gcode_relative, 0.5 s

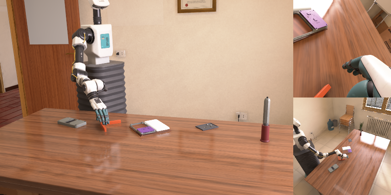R 564 -454 69, 4 -2 -100, 99 -13 4, 96, tips 15 -12 123, 21 106 124, 4 106 125, -12 107 122, -28 103 103. Base. Camera 1992 -1517 653, -68 69 -25, 72 70 -4

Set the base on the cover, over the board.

G91 G1 X-48.6 Y-7.6 Z3.4 A0.1 B0.0 C18.9 S96.0
